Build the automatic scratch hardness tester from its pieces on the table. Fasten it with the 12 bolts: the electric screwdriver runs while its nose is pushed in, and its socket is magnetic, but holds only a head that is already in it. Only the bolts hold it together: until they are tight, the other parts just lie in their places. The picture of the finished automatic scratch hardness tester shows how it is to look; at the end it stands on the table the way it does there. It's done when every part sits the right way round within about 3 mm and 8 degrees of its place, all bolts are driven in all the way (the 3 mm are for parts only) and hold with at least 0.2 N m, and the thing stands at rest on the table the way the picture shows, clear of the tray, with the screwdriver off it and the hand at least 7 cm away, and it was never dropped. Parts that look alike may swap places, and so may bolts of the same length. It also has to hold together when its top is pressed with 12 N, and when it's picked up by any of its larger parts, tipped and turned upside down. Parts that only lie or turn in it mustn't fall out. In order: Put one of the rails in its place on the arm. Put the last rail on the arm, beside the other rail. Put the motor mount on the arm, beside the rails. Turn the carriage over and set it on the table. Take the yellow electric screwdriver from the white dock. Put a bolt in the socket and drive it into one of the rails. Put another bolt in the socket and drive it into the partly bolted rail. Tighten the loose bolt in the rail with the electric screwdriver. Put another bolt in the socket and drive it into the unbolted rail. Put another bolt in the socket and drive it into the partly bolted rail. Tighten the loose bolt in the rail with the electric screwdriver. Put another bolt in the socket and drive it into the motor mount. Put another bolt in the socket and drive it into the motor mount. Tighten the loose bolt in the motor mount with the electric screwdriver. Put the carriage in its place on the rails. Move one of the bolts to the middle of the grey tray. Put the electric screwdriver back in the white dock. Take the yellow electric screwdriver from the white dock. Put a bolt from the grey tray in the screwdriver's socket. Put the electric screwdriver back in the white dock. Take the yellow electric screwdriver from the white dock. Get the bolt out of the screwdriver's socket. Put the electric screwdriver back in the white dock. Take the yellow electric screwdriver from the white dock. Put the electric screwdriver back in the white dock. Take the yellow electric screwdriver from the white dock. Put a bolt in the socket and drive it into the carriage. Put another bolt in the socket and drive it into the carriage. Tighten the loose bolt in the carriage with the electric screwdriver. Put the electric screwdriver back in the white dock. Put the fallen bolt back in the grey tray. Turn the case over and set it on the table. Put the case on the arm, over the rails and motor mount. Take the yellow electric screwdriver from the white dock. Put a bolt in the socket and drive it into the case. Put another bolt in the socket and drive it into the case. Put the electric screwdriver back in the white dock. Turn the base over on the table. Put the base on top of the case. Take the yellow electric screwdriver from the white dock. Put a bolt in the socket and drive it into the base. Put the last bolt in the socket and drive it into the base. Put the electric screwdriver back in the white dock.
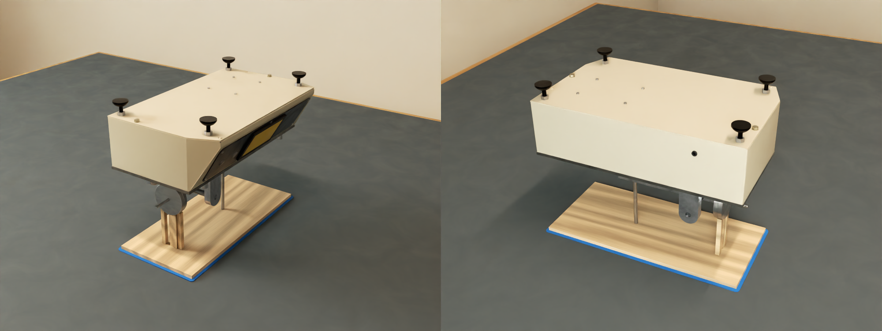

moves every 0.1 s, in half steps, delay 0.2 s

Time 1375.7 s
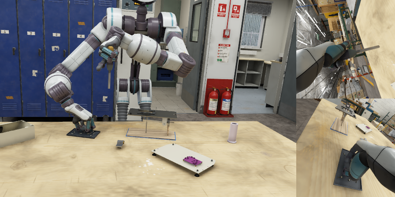C514 R421628577504599512595500470000t524549633i528566635m509556579e357570679 L467528541563541434571505570000t585382598i531459587m508456569e551537638

Rt500491501i499509501m500499507
Rt500491501i498509501
Rm500500507
R500500500t500495502m500500507
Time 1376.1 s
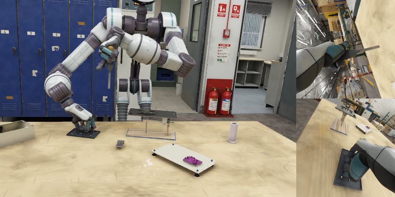C514 R421628576504599512595500470000t524545632i528572635m509555580e357570679 L467528541563541434571505570000t585382598i531459587m508456569e551537638

R500496500t500500502i500501501m500500507
R497484495500504500500t500505501i501496501
R496472489500508500500t500506500m500500503
R494462480500514500500t500505499i501495499
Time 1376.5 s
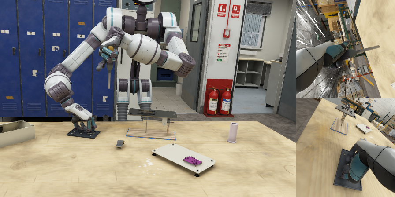C514 R421627577504599512595500470006t524539633i526577635m509555590e357569679 L467528541563541434571505570000t585382598i531459587m508456569e551537638

R489460471500520500500t500502499i500498499m500499500
R489466471500520500500t500503498i500497498m500500496
R492474478500516500500t500503498i500497498m500499496
R494484487t500503499m500500496
